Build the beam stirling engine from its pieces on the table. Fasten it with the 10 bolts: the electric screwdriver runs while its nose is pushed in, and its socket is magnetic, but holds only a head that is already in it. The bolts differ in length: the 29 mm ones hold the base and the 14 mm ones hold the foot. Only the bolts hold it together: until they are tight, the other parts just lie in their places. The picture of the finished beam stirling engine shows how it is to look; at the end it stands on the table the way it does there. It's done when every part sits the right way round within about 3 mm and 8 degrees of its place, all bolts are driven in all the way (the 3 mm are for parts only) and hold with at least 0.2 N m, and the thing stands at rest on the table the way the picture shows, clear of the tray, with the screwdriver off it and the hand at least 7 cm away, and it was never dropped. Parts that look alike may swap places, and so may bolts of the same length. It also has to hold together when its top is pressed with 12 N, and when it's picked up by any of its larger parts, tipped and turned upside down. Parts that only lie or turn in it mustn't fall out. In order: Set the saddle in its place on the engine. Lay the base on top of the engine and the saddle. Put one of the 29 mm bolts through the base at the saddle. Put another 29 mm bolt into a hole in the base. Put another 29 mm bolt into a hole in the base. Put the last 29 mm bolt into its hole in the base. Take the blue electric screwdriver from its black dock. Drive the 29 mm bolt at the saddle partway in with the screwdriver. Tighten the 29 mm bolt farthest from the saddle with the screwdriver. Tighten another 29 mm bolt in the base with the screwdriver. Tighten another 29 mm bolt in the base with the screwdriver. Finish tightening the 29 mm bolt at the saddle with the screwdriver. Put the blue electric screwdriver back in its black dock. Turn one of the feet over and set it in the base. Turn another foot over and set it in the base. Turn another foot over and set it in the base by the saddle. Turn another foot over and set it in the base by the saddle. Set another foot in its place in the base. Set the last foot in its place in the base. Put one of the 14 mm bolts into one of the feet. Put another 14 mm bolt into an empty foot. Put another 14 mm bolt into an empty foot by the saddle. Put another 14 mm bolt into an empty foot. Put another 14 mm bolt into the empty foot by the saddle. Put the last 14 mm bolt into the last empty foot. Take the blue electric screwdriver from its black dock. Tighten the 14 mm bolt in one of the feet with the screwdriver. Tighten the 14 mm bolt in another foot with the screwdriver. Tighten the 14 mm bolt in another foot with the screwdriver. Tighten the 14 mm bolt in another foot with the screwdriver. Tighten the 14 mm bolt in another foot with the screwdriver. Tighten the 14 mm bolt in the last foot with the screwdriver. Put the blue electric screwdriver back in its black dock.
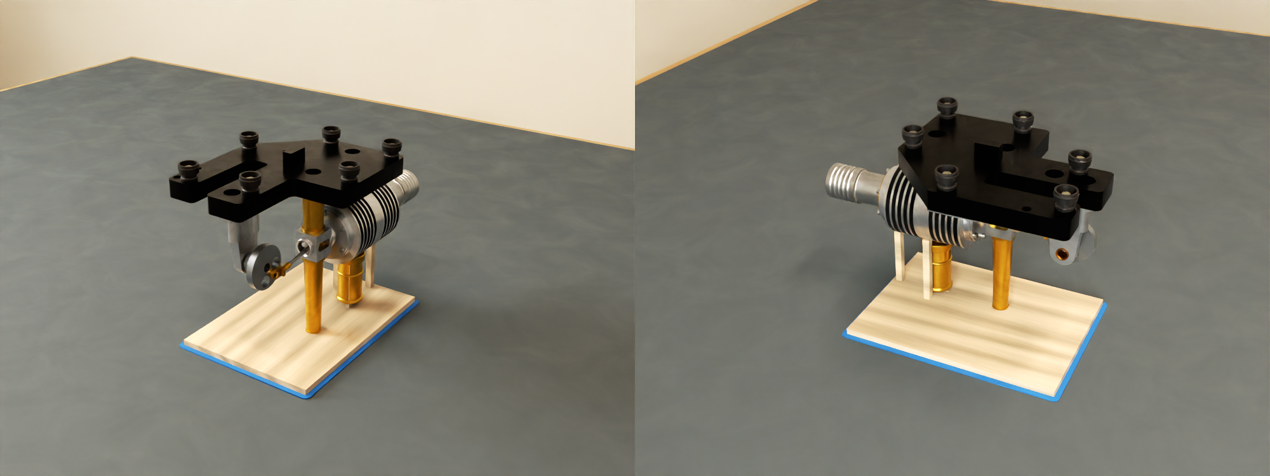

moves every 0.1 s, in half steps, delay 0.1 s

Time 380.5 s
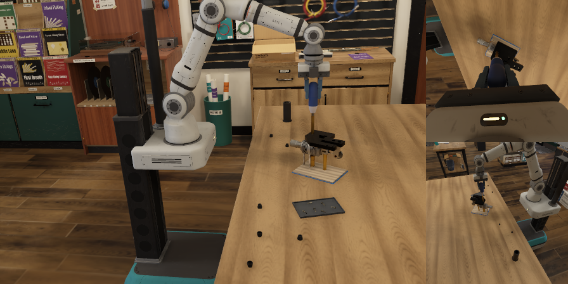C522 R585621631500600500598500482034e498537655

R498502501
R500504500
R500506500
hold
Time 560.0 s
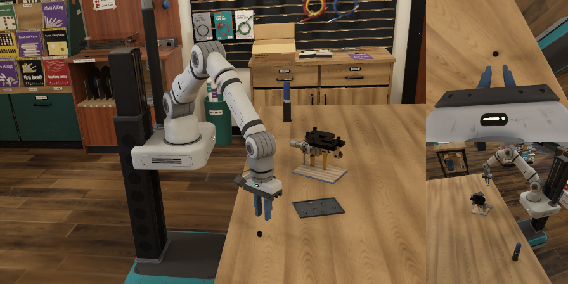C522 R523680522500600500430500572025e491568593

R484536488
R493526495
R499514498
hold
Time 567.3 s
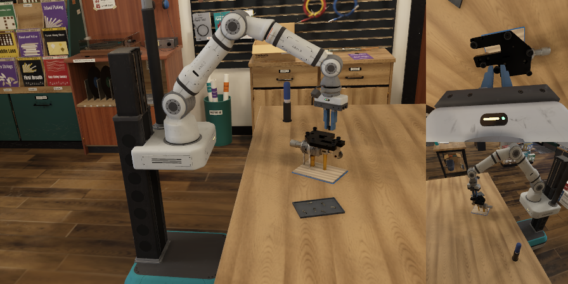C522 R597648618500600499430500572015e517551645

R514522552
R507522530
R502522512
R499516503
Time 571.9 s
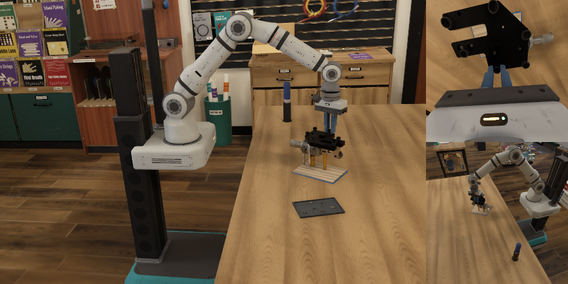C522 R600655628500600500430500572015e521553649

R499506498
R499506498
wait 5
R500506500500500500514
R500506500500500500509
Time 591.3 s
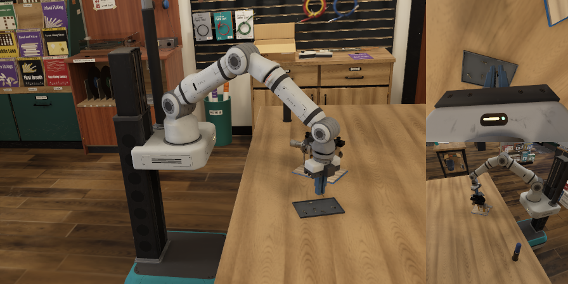C522 R576682564495599512591500542006e520575610

R501418549552534517500
R501418556555534514500
R501418561556534511500
R503420566557534508500
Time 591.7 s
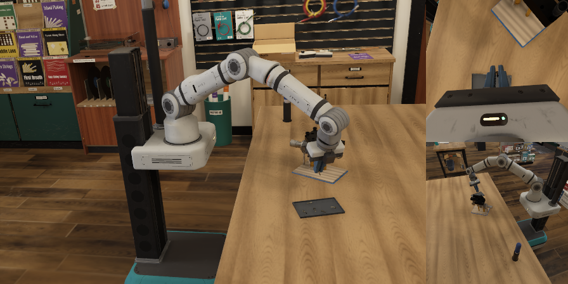C522 R577665575491588548598499520006e520579606

R507426569556536504500
R510432574557536501500
R510440578555534498500
R509452581554534496500
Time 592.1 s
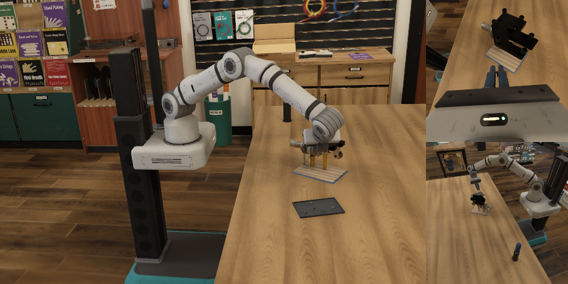C522 R579650589505563578600499495006e517577604

R510466583554534491500
R513476579551534489500
R511484571544530488500
R509492556533524489500
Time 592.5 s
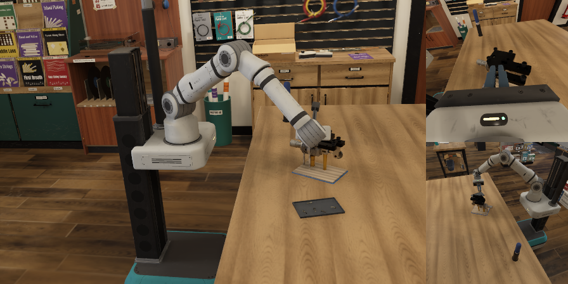C522 R581643605527531591596499472006e513572606

R506506537523516492500
R506516520513508495500
R501520506
R499516503
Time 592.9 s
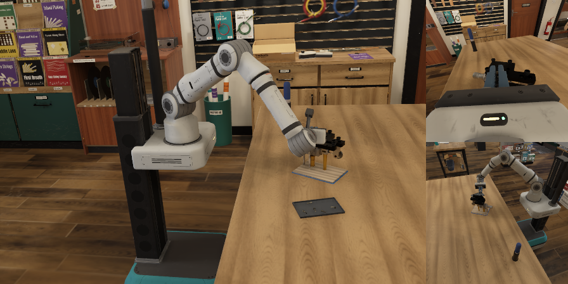C522 R582644612537516591593499462006e513571607

hold
hold
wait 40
R499500498
R497500495501500502500
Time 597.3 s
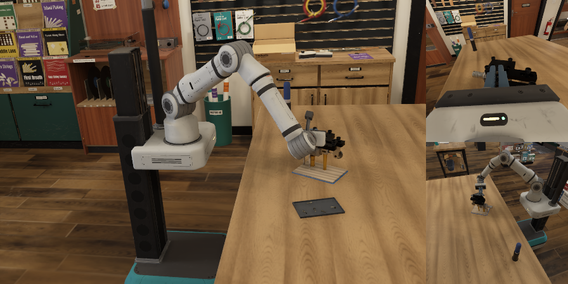C522 R582646612537516591593499462006e514572606

R495502491
hold
hold
hold
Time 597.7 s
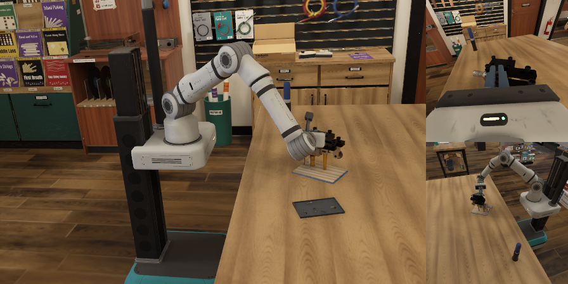C522 R581646611537516591593500462006e514573605

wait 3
R498502501
R498504501
R498506501
R500504500
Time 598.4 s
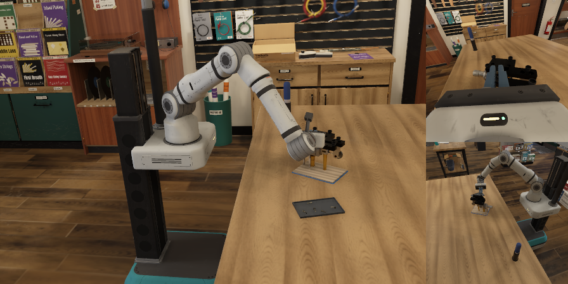C522 R581647611537516591593500462006e514573605

R501504502
R501504502
hold
hold
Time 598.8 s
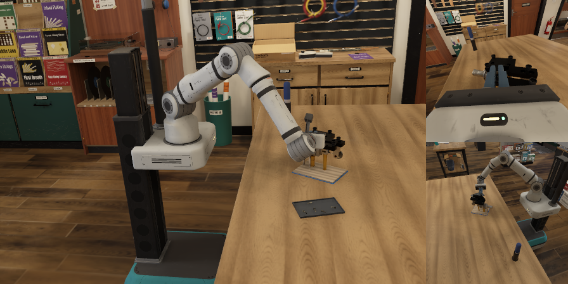C522 R581648611537516591593500462006e514573605

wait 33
R500502500
hold
hold
R500502500
hold
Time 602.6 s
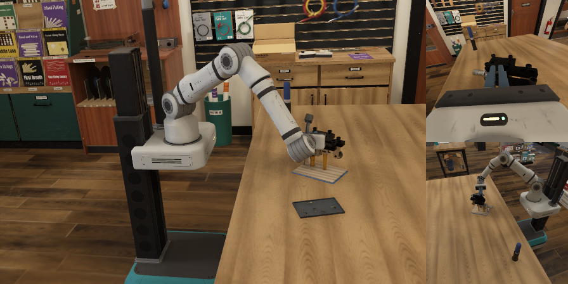C522 R582648611537516591593500462006e514574605

hold
R498500501
R498502501
hold
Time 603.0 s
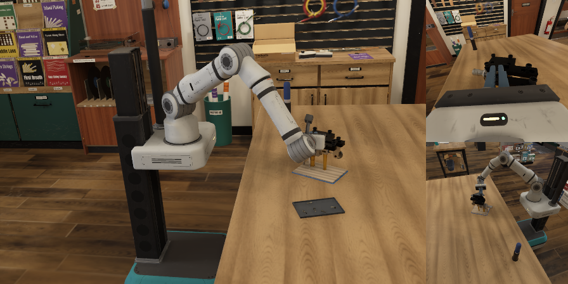C522 R581648612537516591593500462006e514574605

R500502500
R500502500
hold
hold
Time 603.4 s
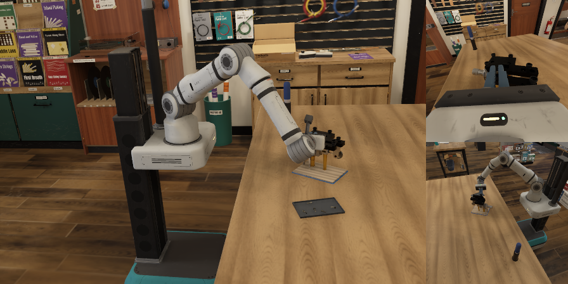C522 R581649612537516591593500462006e514574605

R500502500
hold
hold
R500500500
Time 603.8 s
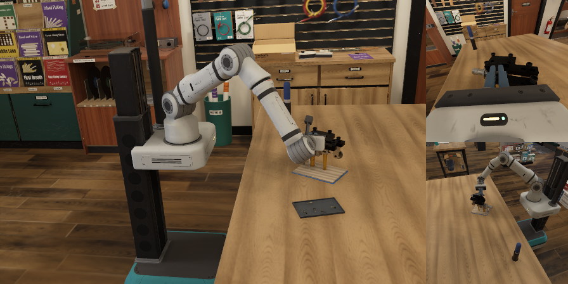C522 R581649611537516591593500462006e514574605

R500502500
hold
hold
hold
hold
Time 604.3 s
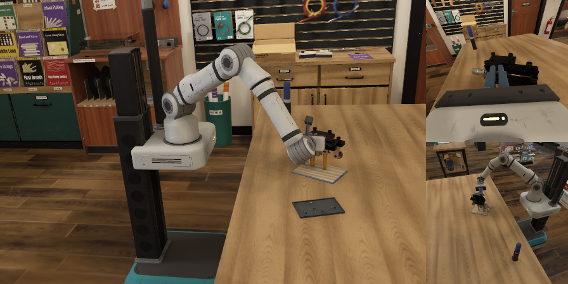C522 R581650611537516591593500462006e515575605

hold
hold
R500500500500500500515
R500500500500500500514
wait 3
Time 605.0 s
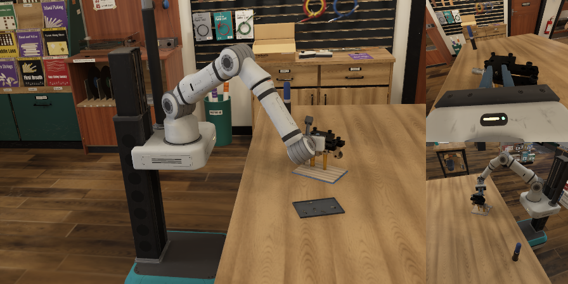C522 R582650611537516591593500462020e515575605

hold
hold
hold
hold
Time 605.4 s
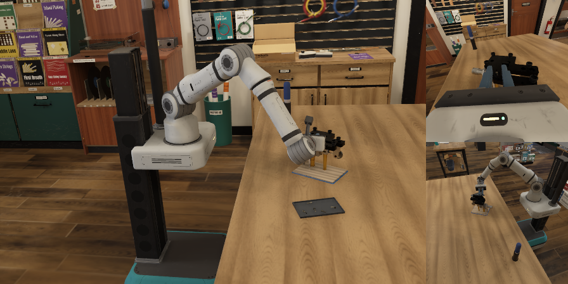C522 R582650611537516591593500462020e515575605

hold
hold
hold
hold
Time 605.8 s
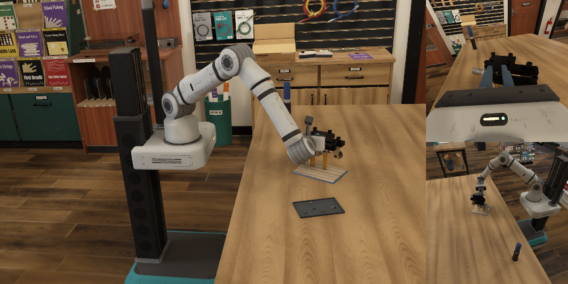C522 R582650611537516591593500462020e515575605

hold
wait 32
R500494500
R500480500
R498474496496500502500
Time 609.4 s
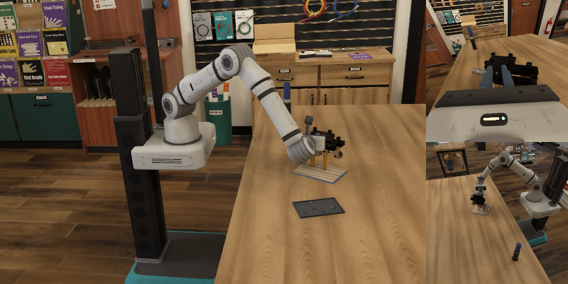C522 R582649611537516591593500462020e515574605

R495482487491496505500
R490502469479492507491
R488530448464486513500
R484550432452484516500
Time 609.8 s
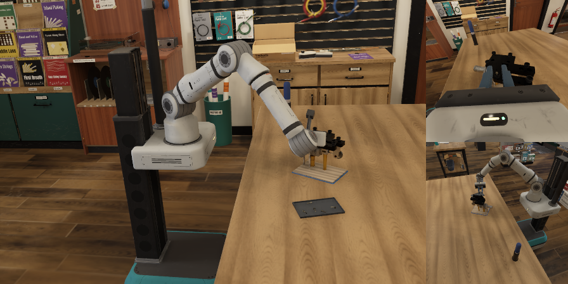C522 R580647607533527591594500466017e513572606

R483560425448482517500
R482558424444482514500
R482558424443482512500
R481558422445482511500
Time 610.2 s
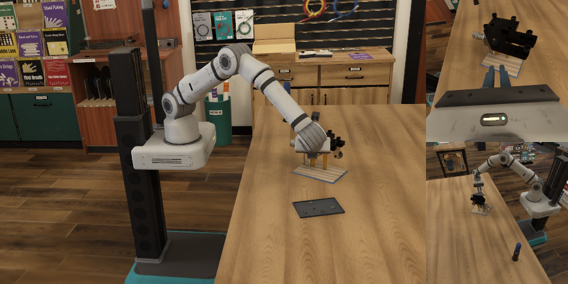C522 R577659592518561577598500478011e513574604

R482558419444482509500
R483558416443482508500
R481556417442480506500
R481556417443480503500
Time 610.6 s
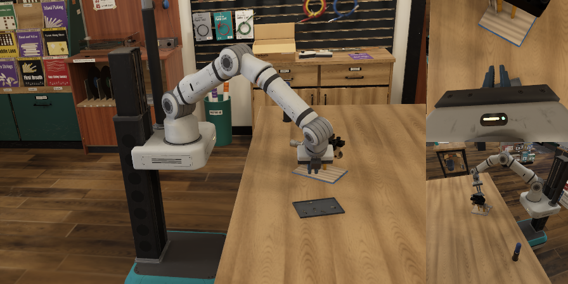C522 R573671575505587549600500490011e514575604

R485552420445482502500
R487544428448484500500
R491538437454486499500
R493532454465488498500
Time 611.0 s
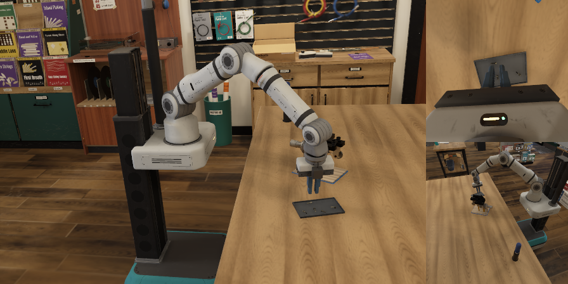C522 R570682559500599515600500503011e515574606

R496530471477492499500
R497528486488496499500
R498524496
R500516500
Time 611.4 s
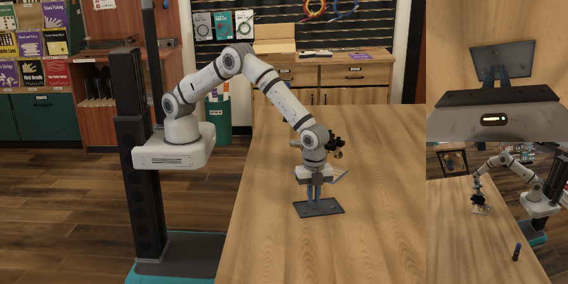C522 R569688554500600501600500508011e516574606

hold
R500500500
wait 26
R500502500
R500504500
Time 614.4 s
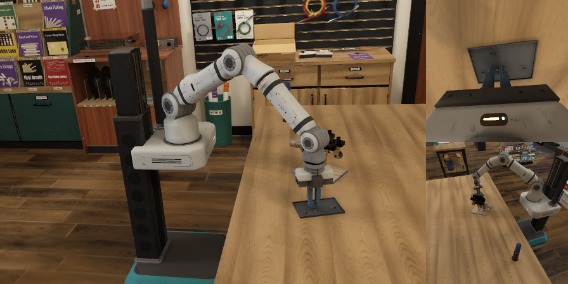C522 R569689554500600501600500508011e516575606

R500504500
R500504500
R498504501
R498504501
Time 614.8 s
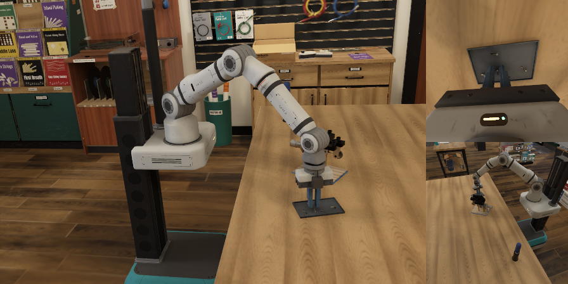C522 R569690554500600501600500508011e516576606

R500504500
hold
R501504502
R501504502
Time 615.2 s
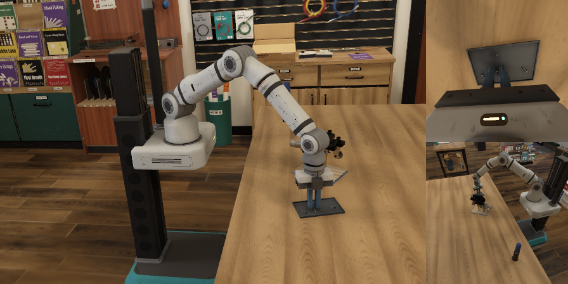C522 R569691554500600501600500508011e517576605

R500504500
R500504500
R498504501
R500504500
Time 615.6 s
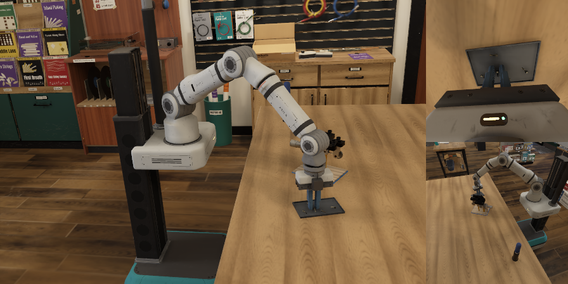C522 R569692554500600501600500508011e517576605

R500504500
R500504500
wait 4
R500504500500500500500
hold
R500504500500500500489
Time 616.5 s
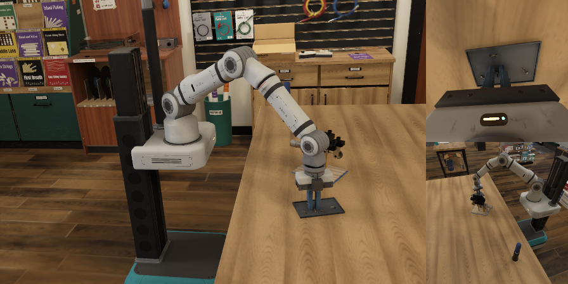C522 R569692554500600500600500508011e517577605

hold
R501504502
hold
hold
hold
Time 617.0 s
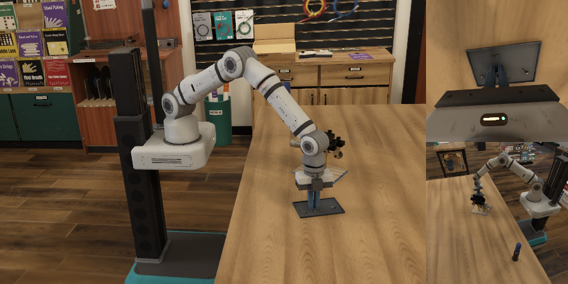C522 R569692554500600500600500508006e517577605

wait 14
R500502500
R501492502
R501480502
R504462507507504501500
R505450513519508501500
